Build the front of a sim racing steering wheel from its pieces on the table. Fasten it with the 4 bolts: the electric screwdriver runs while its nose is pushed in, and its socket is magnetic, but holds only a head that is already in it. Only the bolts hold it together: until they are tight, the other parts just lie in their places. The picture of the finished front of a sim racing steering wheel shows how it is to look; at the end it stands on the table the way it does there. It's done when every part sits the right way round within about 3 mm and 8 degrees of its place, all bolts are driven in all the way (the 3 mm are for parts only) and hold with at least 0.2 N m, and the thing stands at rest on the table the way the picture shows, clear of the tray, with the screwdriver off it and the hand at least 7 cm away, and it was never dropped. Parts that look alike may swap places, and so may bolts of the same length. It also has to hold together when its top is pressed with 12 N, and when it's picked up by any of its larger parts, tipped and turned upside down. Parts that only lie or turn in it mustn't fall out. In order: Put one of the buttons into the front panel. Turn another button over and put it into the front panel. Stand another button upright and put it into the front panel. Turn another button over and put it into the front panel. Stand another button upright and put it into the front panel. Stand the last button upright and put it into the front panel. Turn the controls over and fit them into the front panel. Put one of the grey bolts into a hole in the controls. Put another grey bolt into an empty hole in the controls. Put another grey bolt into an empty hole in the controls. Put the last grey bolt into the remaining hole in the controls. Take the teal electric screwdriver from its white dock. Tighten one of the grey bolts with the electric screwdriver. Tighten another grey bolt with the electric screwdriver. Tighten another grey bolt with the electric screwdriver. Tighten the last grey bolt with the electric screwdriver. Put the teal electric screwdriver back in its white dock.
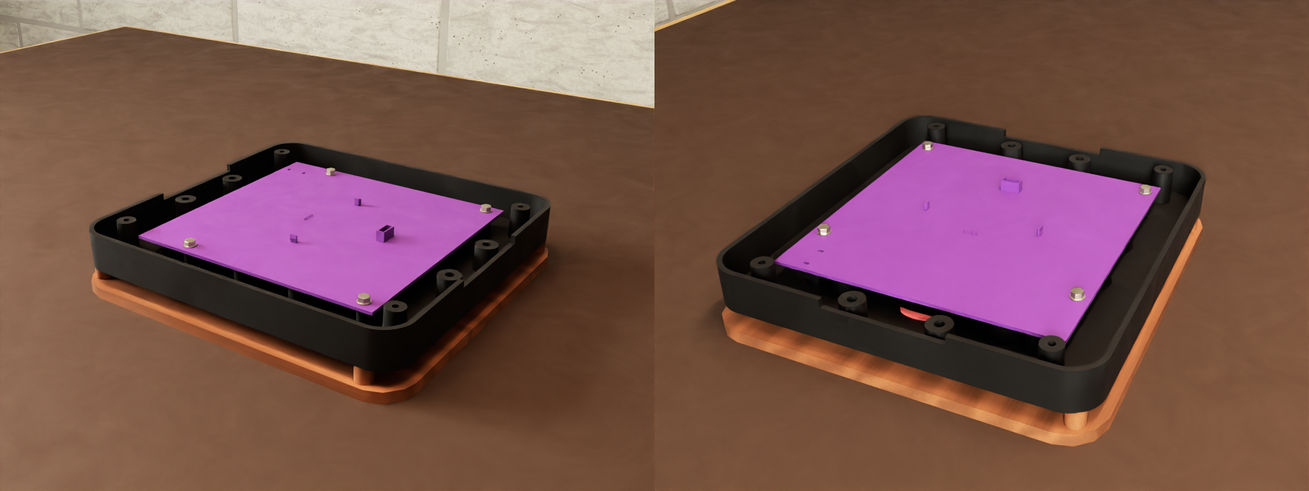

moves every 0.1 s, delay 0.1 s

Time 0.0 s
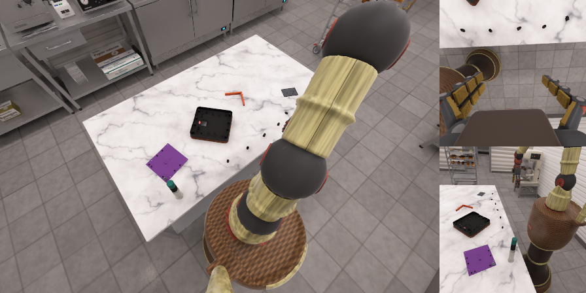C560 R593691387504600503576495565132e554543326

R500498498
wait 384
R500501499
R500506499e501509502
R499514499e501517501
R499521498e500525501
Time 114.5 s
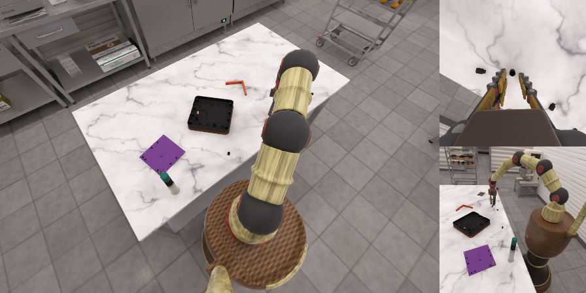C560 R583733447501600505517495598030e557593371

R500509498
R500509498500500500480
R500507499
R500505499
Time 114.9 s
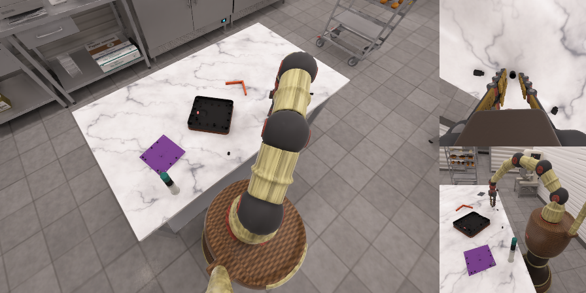C560 R583737447501600504517495598030e557596372

hold
R500499498
hold
hold
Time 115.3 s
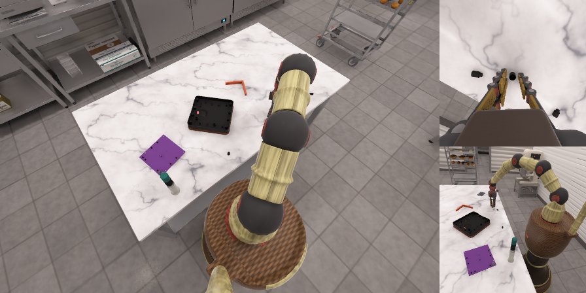C560 R583739447501600504517496598028e557597372

hold
hold
hold
hold
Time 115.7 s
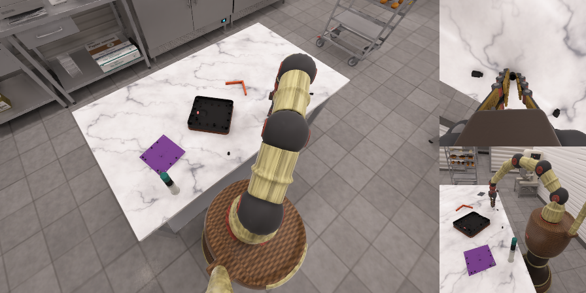C560 R583739447501600504517495598016e557597372

R500498499501500500492
hold
R500498499500500500500
hold
R499498499
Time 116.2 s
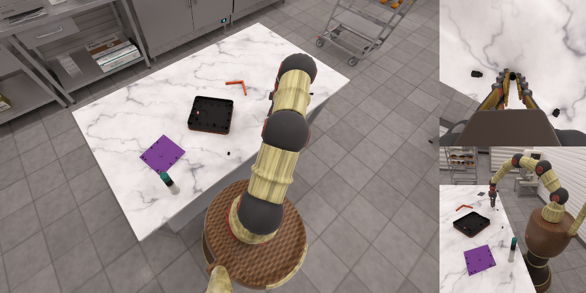C560 R583739447501600505517495598015e557597372

hold
R499497498500500499500
R500496499500500497500
R499495500499500494500
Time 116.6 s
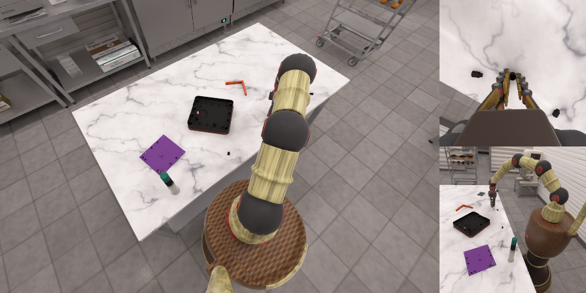C560 R583739447501600504517495598015e557597372

R498495500498500489500
R497495499497500485500
R496495499496500482500
R496496499496500480500
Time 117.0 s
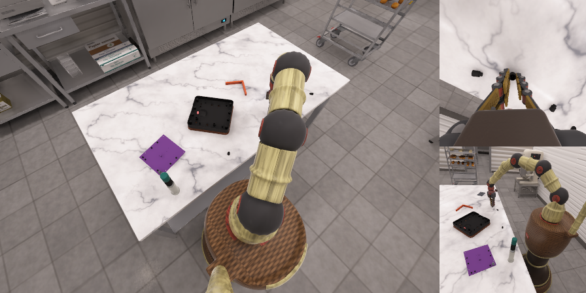C560 R583738447514599502516496599015e552596374

R497497500496500480500
R497498499496500480500
R497498498496500480500
R497498499496500479500
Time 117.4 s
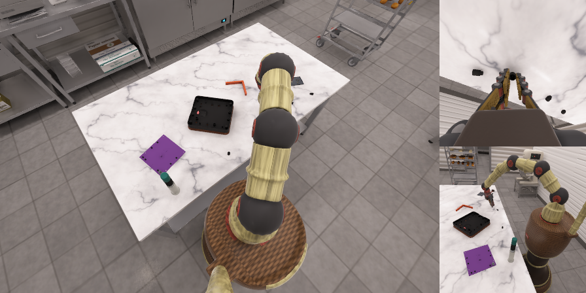C560 R582737447539592497515497599015e542599377

R497499499496500479500
R497499500496500479500
R497500499496500480500
R497501499497500481500
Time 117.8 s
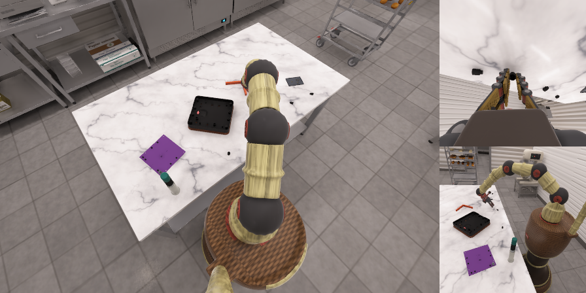C560 R582736447563577492515499599015e532609380

R498501498497500482500
R498500498498499485500
R499499498498500489500
R499498499499500494500
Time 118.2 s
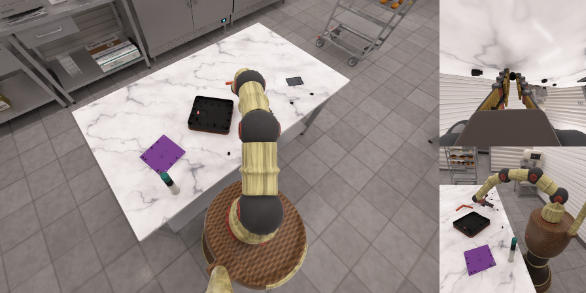C560 R581736447578562489515500599015e525621383

hold
hold
hold
hold
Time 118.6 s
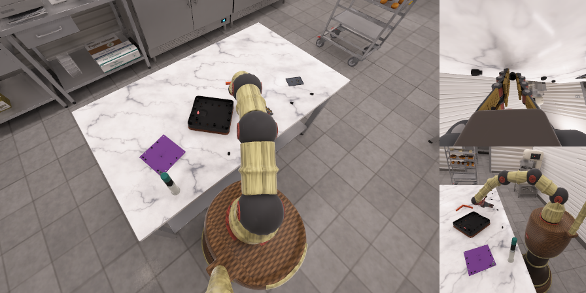C560 R581736447582556488514500599015e524624383

R500498499500500500514
R500498499500500500509
hold
R500498498
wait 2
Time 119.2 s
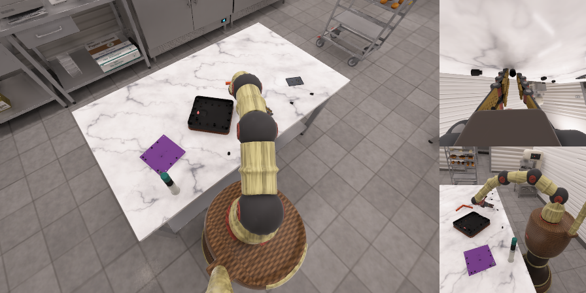C560 R581736447582556488514500599023e524624383

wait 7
R500498499500500500506
R501496499501500501500
R501494498501500503500
R501490498502500507500
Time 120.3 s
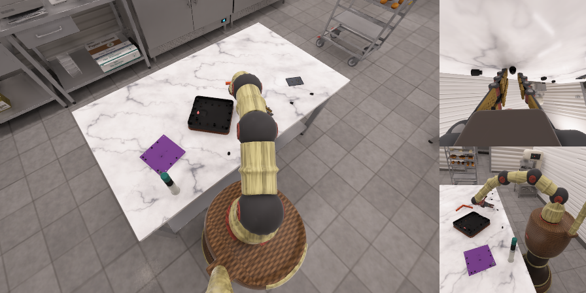C560 R581736447582556488514500599024e524624383

R501489498502500511500
R502490499503500515500
R502493498503500518500
R502494498504500520500
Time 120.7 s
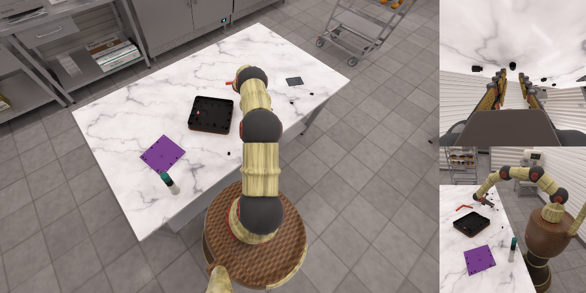C560 R581734447576565490514499599030e528614381

R502493498504500520500
R502492498504501520500
R502492499504501520500
R503492499504500520500
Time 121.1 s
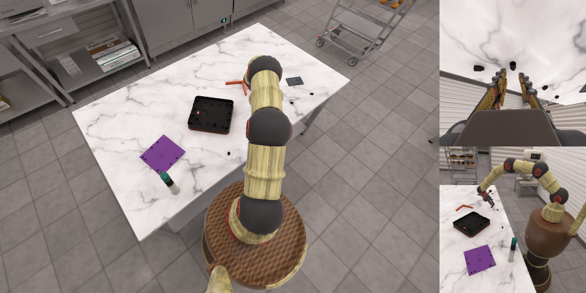C560 R582733447553584494515498599030e536601378

R503493498504500520500
R503494498504500521500
R503494497504500521500
R503494497504500520500
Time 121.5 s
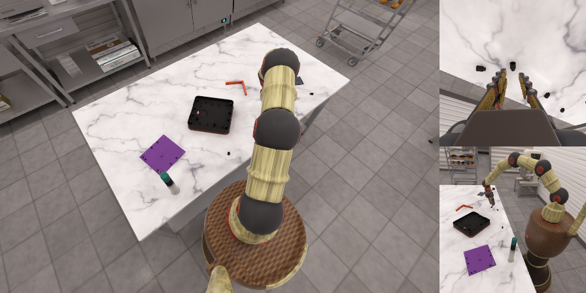C560 R582731447529596499516496599030e546593374

R503494497504500520500
R504496498504500520500
R504498498504500519500
R503502498503500516500
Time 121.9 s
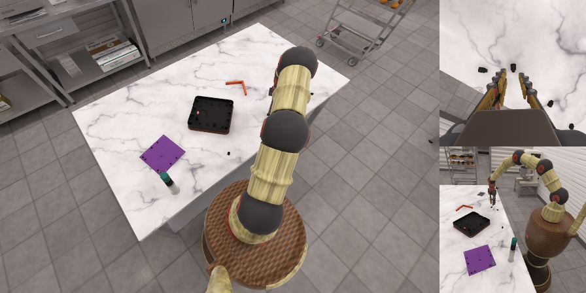C560 R583731447502600504517495598030e556590371

R502506498503500512500
R500508498502500507500
R499506499
R499502500500500501500
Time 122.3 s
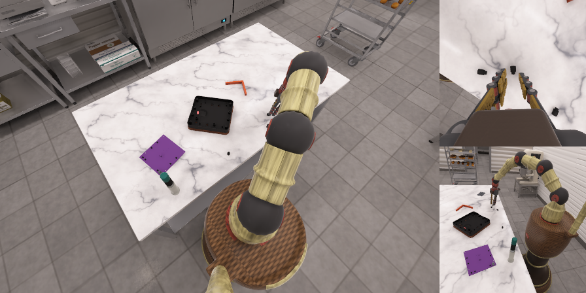C560 R583733447485599508518495598030e563594370

R499500499
hold
R500498498
hold
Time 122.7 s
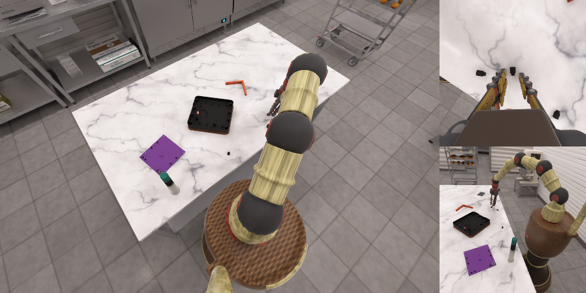C560 R583735447484598508518495598030e563595370

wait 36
R500498499501502500500
R500498499501504500500
R499498499500508500500
R498498499500513500500
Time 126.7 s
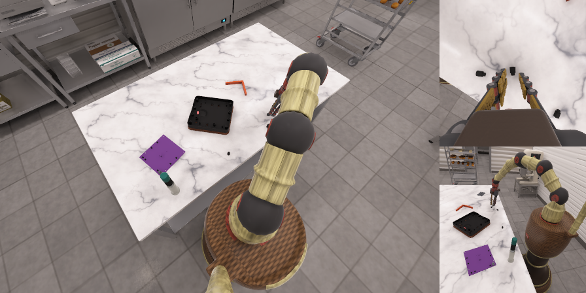C560 R583735447484598509520494598030e563595370

R498497499500518500500
R498496499500520500500
R498496500500520500500
R498496500500520500500
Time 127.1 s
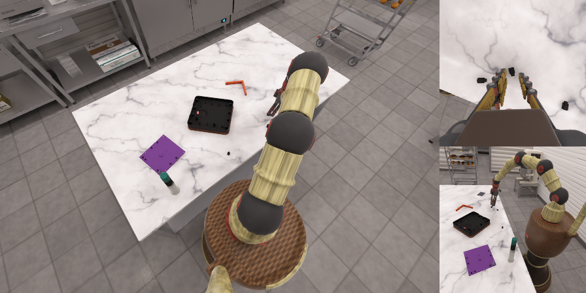C560 R582734447486598511538495592030e563593369

R498497499500521500500
R498498499500521500500
R498498499500520500500
R498497499500520500500
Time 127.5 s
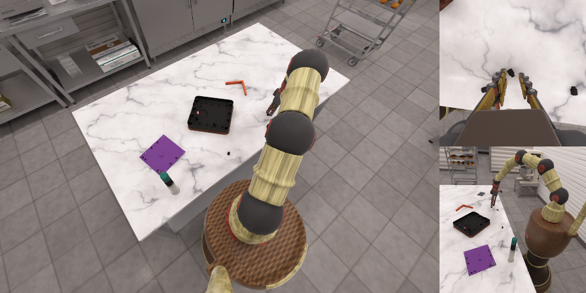C560 R581734447491598515566495575030e561590368

R498497499501520500500
R498496499501521500500
R499496499500521500500
R499496500500520500500
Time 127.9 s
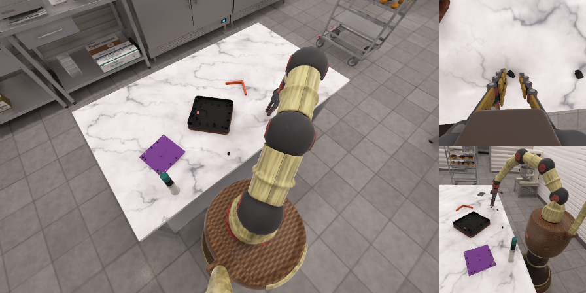C560 R581734447495598517582494557030e560588367

R498497499500520500500
R498497499500520500500
R498497499500521500500
R498497499500520500500
